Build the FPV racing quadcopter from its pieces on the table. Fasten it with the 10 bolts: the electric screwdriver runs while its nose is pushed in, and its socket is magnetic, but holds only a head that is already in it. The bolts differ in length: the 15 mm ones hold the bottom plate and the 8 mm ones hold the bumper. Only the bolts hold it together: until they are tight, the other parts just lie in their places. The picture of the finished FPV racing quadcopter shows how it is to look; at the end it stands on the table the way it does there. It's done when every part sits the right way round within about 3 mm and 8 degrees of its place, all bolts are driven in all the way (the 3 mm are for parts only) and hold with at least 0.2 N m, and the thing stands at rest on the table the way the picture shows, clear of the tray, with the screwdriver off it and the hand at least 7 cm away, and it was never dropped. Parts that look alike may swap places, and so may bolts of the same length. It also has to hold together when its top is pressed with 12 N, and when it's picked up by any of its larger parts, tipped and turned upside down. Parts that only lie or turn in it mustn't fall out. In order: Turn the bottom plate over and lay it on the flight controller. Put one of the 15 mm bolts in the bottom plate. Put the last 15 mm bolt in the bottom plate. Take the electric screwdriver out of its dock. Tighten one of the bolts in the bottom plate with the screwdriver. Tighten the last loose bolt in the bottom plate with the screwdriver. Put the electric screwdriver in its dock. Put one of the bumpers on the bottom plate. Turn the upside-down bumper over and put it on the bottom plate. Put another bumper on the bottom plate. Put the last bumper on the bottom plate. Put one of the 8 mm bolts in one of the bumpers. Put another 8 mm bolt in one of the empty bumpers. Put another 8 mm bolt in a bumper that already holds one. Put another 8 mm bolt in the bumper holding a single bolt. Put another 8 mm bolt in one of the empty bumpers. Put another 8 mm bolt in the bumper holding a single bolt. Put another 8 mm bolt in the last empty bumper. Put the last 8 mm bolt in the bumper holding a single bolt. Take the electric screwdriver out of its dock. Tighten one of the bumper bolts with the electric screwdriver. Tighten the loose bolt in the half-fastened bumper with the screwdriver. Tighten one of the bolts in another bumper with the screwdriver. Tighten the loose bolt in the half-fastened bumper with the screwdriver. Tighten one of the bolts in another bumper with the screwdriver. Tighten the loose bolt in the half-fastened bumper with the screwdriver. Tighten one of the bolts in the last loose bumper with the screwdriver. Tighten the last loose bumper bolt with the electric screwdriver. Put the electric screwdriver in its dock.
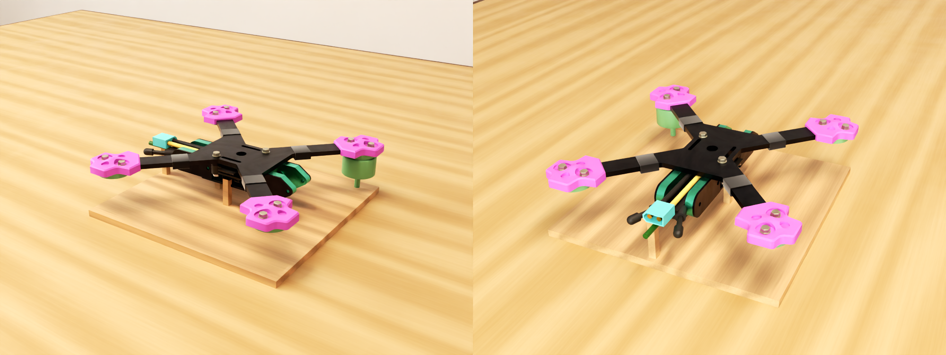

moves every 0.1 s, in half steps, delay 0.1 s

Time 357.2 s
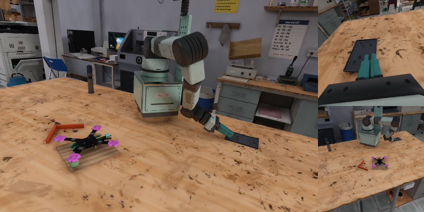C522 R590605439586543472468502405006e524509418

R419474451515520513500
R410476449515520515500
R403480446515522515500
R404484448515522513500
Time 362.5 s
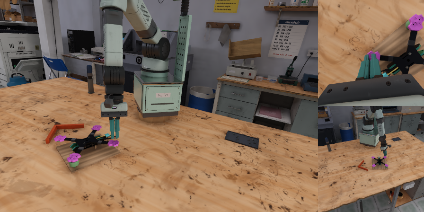C522 R462597402505597476402500479006e460462443

R502506491
R502506491
R502506491
R502506491
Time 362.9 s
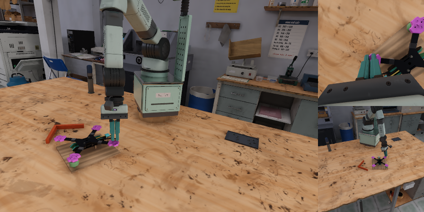C522 R463598400505597476402500479006e460464442

R503504493
R501506496
R500506498
R500506498
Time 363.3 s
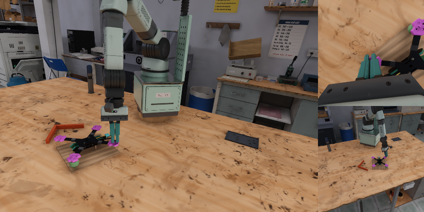C522 R463599399505597476402500480006e460464441

R500504500
R500504500
R500504500
R500504500
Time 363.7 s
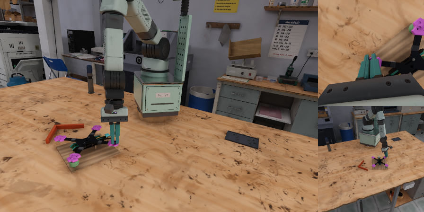C522 R463600399505597476402500479006e461465440

R500504500
R500500500
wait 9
R498500500
R496502501
R498502502
hold
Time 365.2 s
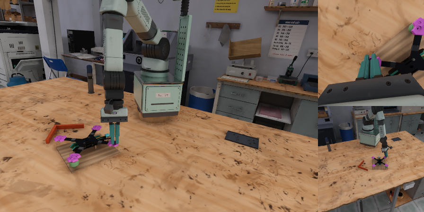C522 R463600399505597476402500479006e460465440

R501502504
R503502504
hold
R500500500
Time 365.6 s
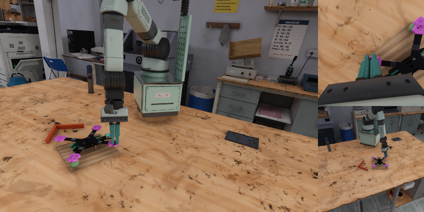C522 R463600400505597476402500480006e461465440

R496500501
hold
R496500503
hold
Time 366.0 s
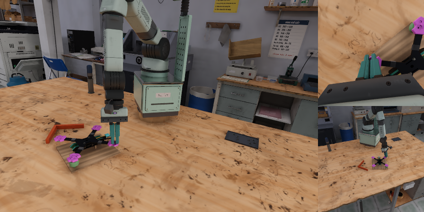C522 R463600400505597476402500479006e460465440

R499502504
R501502504502500502500
R500504502511500504500
R502504500519500504500
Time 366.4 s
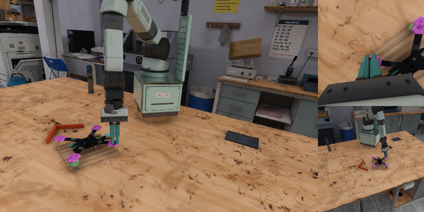C522 R463600400504597476402499479006e461466440

R500504500521500504500
R500504500524500505500
R500506498526500505500
R502506498526500505500
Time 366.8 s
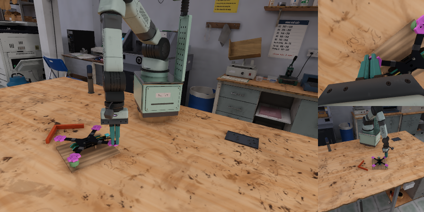C522 R463601400501600493402499479006e457469439

R502504498519500504500
R502502498515500503500
R500500498509500502500
hold
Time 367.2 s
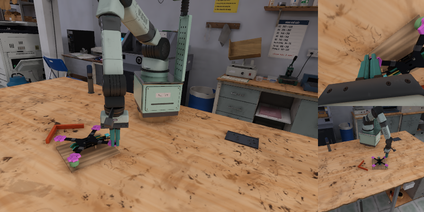C522 R463602400498600506402499479006e457472437

R500500500500500500500
hold
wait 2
R500500500500500500515
R500500500500500500505
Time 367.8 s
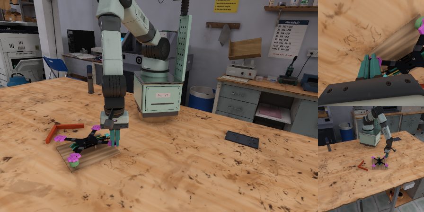C522 R463602400498600507402499479006e457472437

hold
hold
hold
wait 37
R500496500
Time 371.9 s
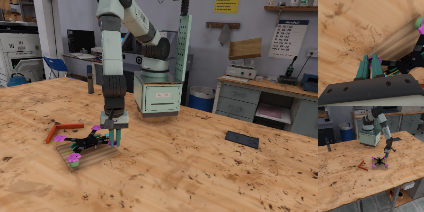C522 R463602400498600507402499479011e457472437

R500494500
R504488501500498500500
R511486504500496500500
R529482511500488498500
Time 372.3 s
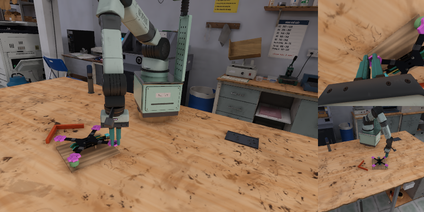C522 R464600400498600507402499478011e457471437

R548484517499482496500
R572486524499472496500
R590488531499466496500e552474496
R598492533497464495500
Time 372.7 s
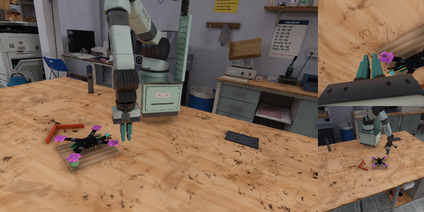C522 R478597405499600506408501461011e464466438

R601496535497464495500
R603498536499462494500
R603498536499462494519
R601498535499462494500
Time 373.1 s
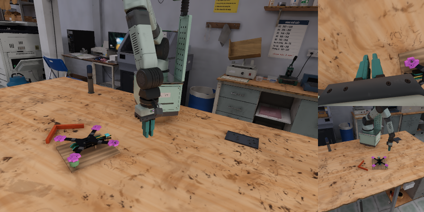C522 R499596412502600504422504438011e476463436

R599500535497462495500e572492492
R599502535497462495500
R601504537499462494500
R605504536499462494500
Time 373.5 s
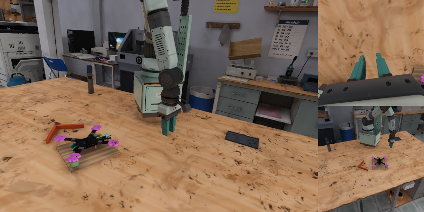C522 R517596418504600503439505421030e488461435

R605506534497462495500e583504498
R605508536497462495500
R604510538499462494500e584510503
R603512536499462494500
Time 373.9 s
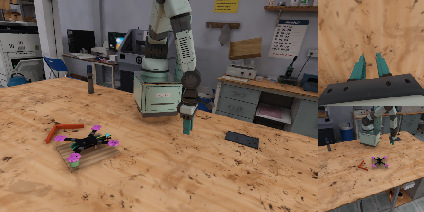C522 R541598427507600503466505406030e508463434

R605512536497462495500
R605512534497462495500
R603512534499462494500
R601512535499462494500
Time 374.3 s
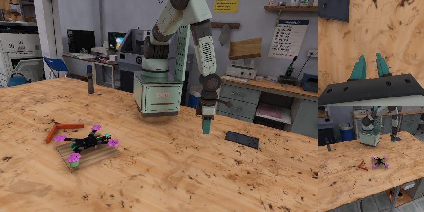C522 R563601434510599504493505400030e523468434

R603514536497462495500
R604516538496462493500
R601518537499462494500e558540503
R598518533499464494500
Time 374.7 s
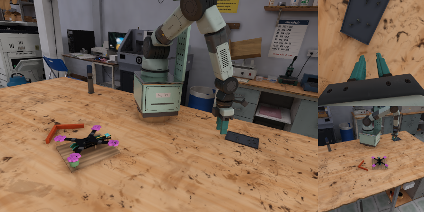C522 R584604442513599506521503402030e534475434

R597518534497464495500
R586518530497468495500e533554491
R577516527499472494500e524558485
R557514517499480496500
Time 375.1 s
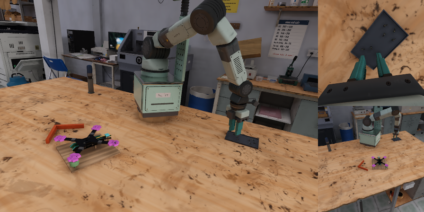C522 R600607448514599507541501409030e541483434

R537508513499486496500e511532494
R520504506
hold
hold
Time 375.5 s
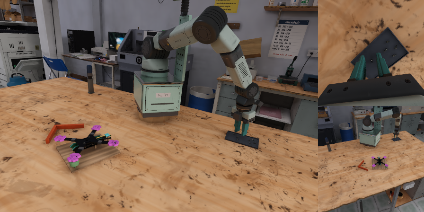C522 R607609450516598508548500412030e543491432

hold
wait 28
R500502500498500500480
Re499506496
R500504500
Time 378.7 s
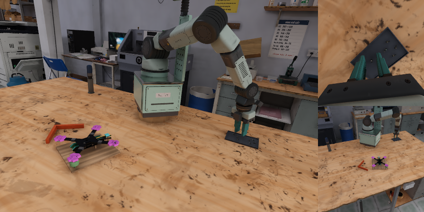C522 R607609450515599507548499412026e544491432

R500506500500502500500
R502508502502504500500
R500508500500504500500
R500508500500504500500
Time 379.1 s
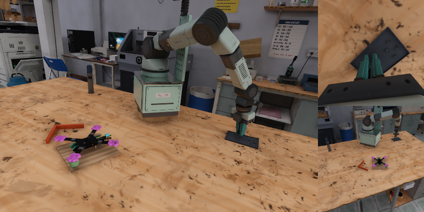C522 R607610450515599507546499411010e544492432

R500508500e499510496
R500510498500502500500
R500508498e496514493
R500508500
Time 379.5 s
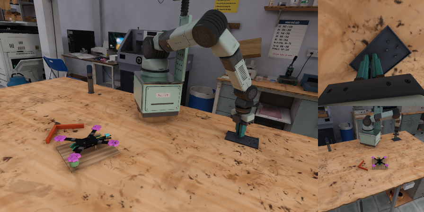C522 R607612450516599507545499411010e544494431

R500506498
R500506498
R500504500
R500504502
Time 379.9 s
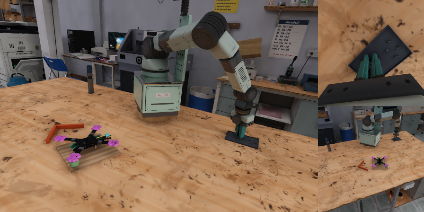C522 R607613450516599507545499411010e544496431

hold
R500504500
R500500500
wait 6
R500500500500500500490
hold
hold
hold
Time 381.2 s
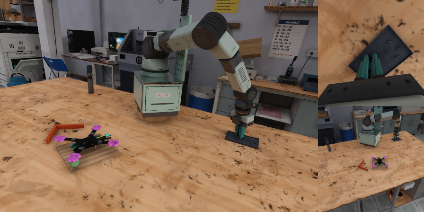C522 R607614450516599507545499411009e544496431

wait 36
R500498500
R498494500
R495486497
R488480490500502498500
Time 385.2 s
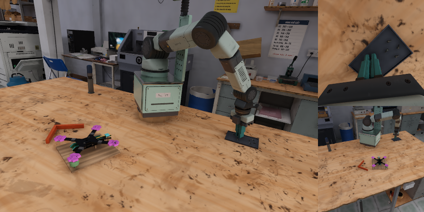C522 R607612450516599507545499411006e543495431

R471476479501504496500
R453476471502506491500
R433478460502508489500
R420480457502510487500
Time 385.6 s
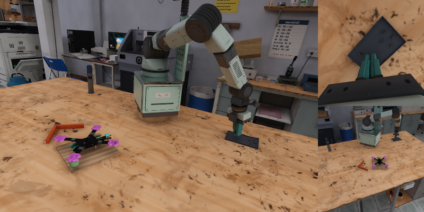C522 R600608445520598507542498409006e537490429

R414484458501512485500
R410484459501512485500
R409484463501512485500
R407482464501512485500
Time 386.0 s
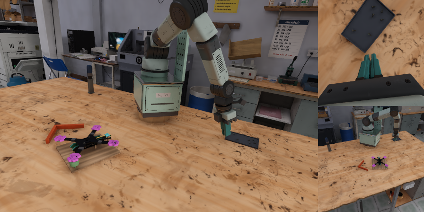C522 R580604435532595505533494406006e518479426

R404484468501512485500
R405488472501510485500
R400488471501512485500
R405488472501512485500
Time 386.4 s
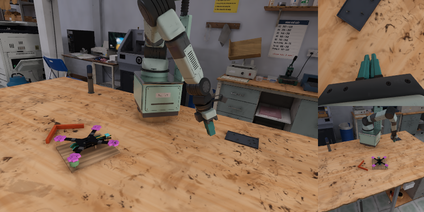C522 R560600429542591503524492403006e487481423

R403490477501510485500
R400490479501510485500
R399490484501512485500
R400490488501512485500
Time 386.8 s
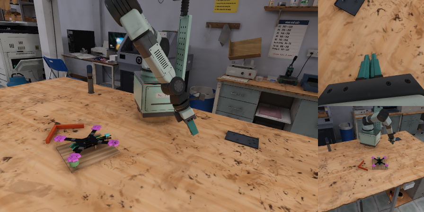C522 R539598425552586500515490402006e461481429

R401490493501510485500
R399490496501510485500
R402490499501512485500
R400488500503512485500
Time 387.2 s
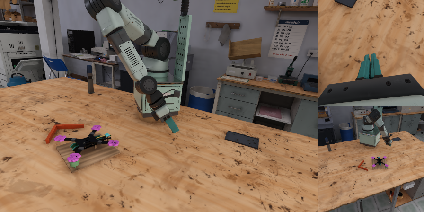C522 R521596423559581496508490401006e447480438

R396490502503512485500e456480554
R397494504501512485500
R396496509501512485500
R398496512501512485500
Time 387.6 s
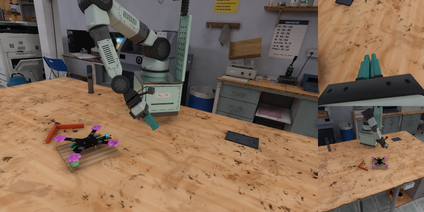C522 R497594424568573491497491400006e434476453

R399496516501512484500
R402496520501512484500
R404496521503512483500
R403496524503514483500
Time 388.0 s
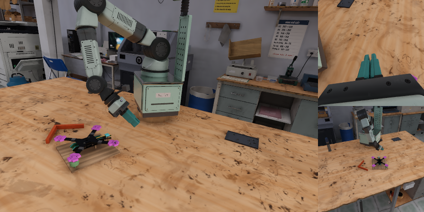C522 R477593428575565485487493401006e425478463

R404498528501514484500
R404500531501512484500
R405500533501512484500
R405502533503514483500
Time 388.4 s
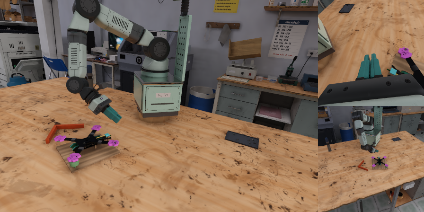C522 R457592434580555479477496403006e418483473

R415502533501512484500
R431502530501510485500
R451502522500508490500
R470502514501506494500
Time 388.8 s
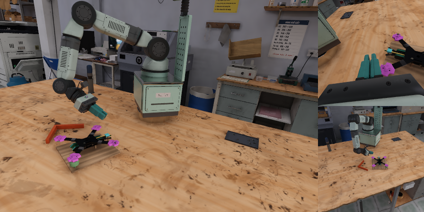C522 R442593440584548473470499405006e413488479

R487502507
hold
hold
hold
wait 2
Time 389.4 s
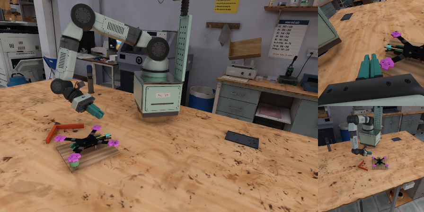C522 R440593441584547472468500405006e412491481

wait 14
R500500498
R501500496
R500502492
R500506490
R500506490
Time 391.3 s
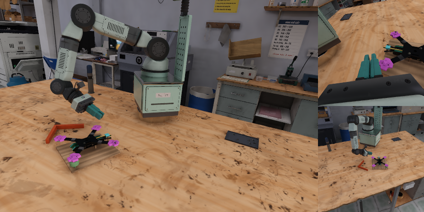C522 R440593440584546472468500405006e412491480

R500506490
R500506490
R500506488
R500504488
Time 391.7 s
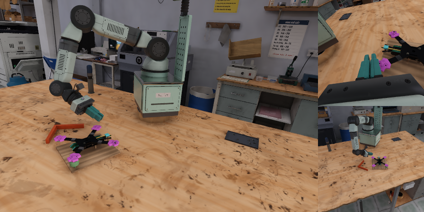C522 R440595438584546472468500405006e412492479

R500504490
R500504490
R500504490
R500504490
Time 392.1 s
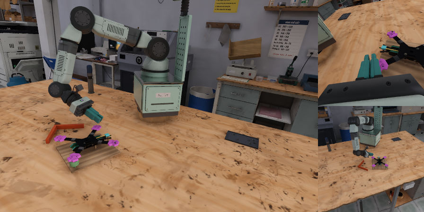C522 R440595436584546472468500405006e412494478

R500504490
R500504490
R500504490
R500506492
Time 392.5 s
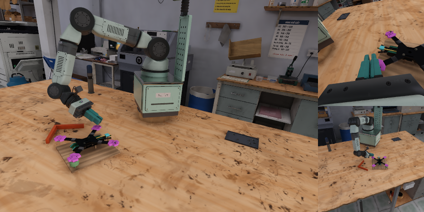C522 R440596433584546472468500405006e412495476

R499506494
R500506498
R500506500
hold
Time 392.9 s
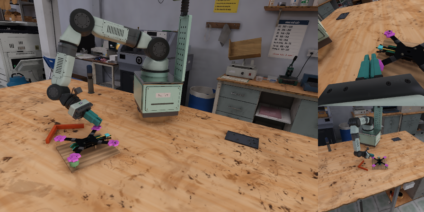C522 R440597433584546472468500405006e412496476

R500504500
R500504500
R500500500
hold
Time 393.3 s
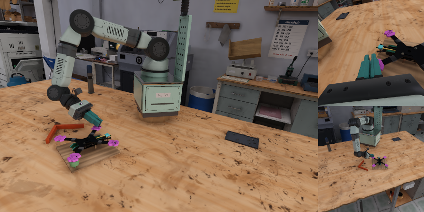C522 R440598433584546472468500405006e412497476

hold
hold
hold
hold
hold
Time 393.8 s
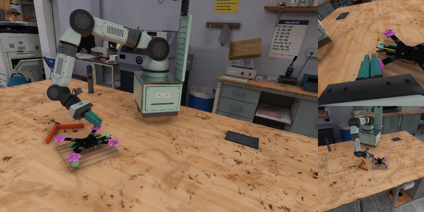C522 R440598433584547472468500405006e412497476

hold
hold
hold
R502500498
R502502498
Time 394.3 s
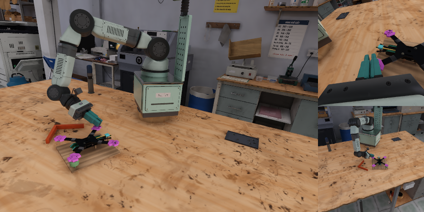C522 R440598433584547472468500405006e412497476

hold
hold
R502502502
hold
hold
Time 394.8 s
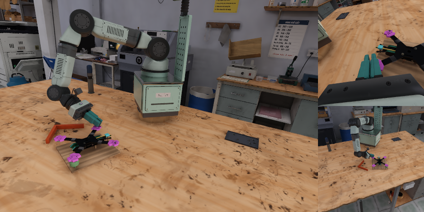C522 R440598432584546472468500405006e412497476

R502502500
hold
R502500498
hold
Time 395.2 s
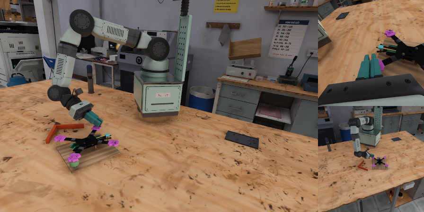C522 R441598432584547472468500405006e412497475

hold
R502500500
R502500500497500496500
R502500502496500493500
R500500502495500485500
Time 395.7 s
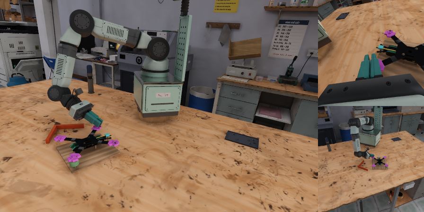C522 R441598432585544471468500405006e411498476

R498500500494500479500
R496500501493500475500
R496500501491500475500
R496502501491500475500
